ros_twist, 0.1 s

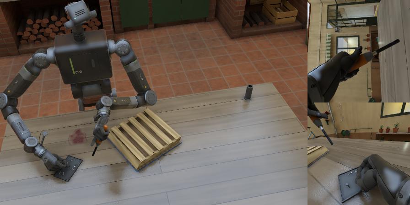R 443 -175 28, -1 72 -69, 95 22 21, 0, tips 17 41 106, 19 53 108, 7 45 63, -10 43 56, -22 42 51. L 508 71 222, 76 41 -50, -60 73 -33, 0, tips 65 -96 78, 21 -31 76, 6 -28 63, -11 -28 59, -28 -41 71. Base. Camera 1534 163 1415, -72 10 -68, 18 98 -4

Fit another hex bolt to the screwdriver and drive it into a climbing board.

right_twist: {linear: {x: 0.000, y: 0.000, z: 0.000}, angular: {x: 0.39, y: 0.62, z: -0.55}}
right_gripper: {position: 0.000}
right_thumb: {thumb_x: 0.000, thumb_y: 0.000, thumb_z: 0.000}
right_index: {index_x: 0.000, index_y: 0.000, index_z: 0.000}
right_middle: {middle_x: 0.000, middle_y: 0.000, middle_z: 0.000}
right_ring: {ring_x: 0.000, ring_y: 0.000, ring_z: 0.000}
right_little: {little_x: 0.000, little_y: 0.000, little_z: 0.000}
left_twist: {linear: {x: -0.031, y: -0.200, z: -0.136}, angular: {x: -0.62, y: -0.14, z: -0.35}}
left_gripper: {position: 0.000}
left_thumb: {thumb_x: 0.000, thumb_y: 0.000, thumb_z: 0.000}
left_index: {index_x: 0.000, index_y: 0.000, index_z: 0.000}
left_middle: {middle_x: 0.000, middle_y: 0.000, middle_z: 0.000}
left_ring: {ring_x: 0.000, ring_y: 0.000, ring_z: 0.000}
left_little: {little_x: 0.000, little_y: 0.000, little_z: 0.000}
cmd_vel: {linear: {x: 0.000, y: 0.000}, angular: {z: 0.00}}
